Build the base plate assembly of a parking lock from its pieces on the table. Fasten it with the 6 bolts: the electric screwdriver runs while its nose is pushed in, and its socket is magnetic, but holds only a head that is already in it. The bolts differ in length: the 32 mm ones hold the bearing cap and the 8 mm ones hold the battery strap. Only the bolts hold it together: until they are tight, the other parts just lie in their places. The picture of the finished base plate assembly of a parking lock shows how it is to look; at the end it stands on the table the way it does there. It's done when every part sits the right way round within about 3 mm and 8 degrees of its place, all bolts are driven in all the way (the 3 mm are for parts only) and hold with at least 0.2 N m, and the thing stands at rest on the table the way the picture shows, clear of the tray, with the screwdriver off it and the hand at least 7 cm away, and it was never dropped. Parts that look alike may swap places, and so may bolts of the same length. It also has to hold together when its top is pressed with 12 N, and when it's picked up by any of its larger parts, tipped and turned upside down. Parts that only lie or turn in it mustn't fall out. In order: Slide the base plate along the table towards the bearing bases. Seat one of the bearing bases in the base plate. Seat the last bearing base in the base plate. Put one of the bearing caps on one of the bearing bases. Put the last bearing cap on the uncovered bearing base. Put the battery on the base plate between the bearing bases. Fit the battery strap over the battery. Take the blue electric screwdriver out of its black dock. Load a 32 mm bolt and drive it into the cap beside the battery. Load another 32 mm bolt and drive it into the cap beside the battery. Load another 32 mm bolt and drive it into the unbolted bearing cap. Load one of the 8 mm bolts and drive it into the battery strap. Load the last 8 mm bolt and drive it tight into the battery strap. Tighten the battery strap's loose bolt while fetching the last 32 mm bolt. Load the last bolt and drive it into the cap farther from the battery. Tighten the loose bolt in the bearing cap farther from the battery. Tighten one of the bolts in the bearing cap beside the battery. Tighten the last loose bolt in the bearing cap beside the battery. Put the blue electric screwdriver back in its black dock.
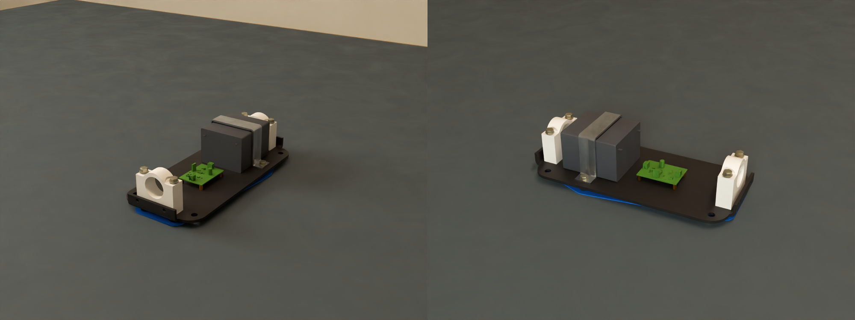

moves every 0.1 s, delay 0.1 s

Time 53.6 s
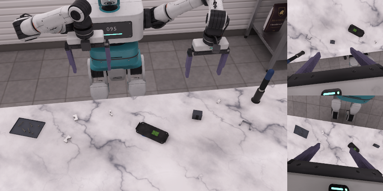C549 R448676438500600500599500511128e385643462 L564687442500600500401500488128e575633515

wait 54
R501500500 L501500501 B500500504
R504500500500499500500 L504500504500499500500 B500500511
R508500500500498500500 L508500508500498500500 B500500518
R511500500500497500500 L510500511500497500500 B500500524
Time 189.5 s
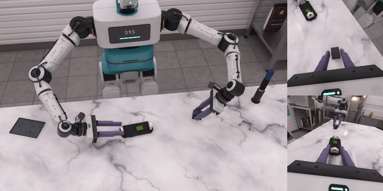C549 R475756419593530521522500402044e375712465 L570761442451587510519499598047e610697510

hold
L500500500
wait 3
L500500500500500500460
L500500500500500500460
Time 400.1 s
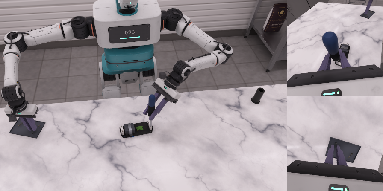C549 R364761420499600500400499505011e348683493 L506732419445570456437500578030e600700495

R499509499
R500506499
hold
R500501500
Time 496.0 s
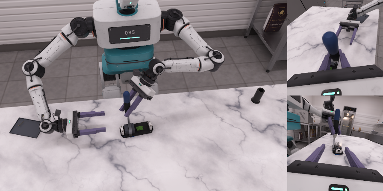C549 R454746423599504515515499401085e364712477 L477735426443569455440502580030e586699479

hold
hold
hold
hold
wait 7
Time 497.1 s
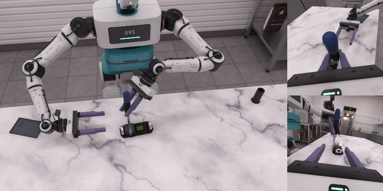C549 R454746423599504515515499401085e364712477 L477735426443569455440502580030e586699479

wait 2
L500500500
L500501499
L501502498
L501503498
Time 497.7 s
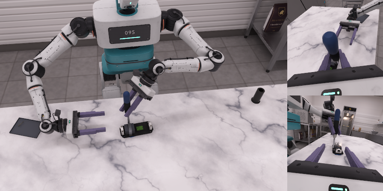C549 R454746423599504515515499401085e364712477 L477735425443569455440502580030e586700480

L501503499
hold
L501500500
hold
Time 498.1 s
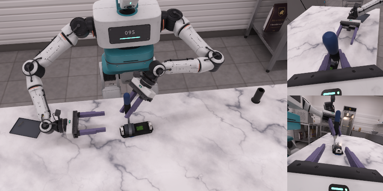C549 R454746423599504515515499401085e364712477 L478736425443569455440502580030e586700480

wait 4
L500501500
L500502500
L500502500
L500501500
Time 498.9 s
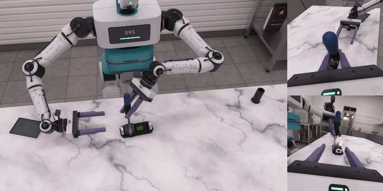C549 R454746423599504515515499401085e364712477 L478737425443569455440502580030e586701480

L499500500
L498500500
L498501500
L499502500
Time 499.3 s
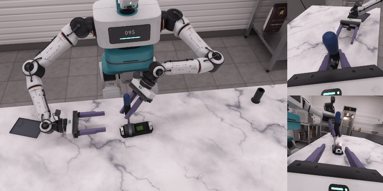C549 R454746423599504515515499401085e364712477 L477738424443569455440502580030e585701480

hold
hold
hold
hold
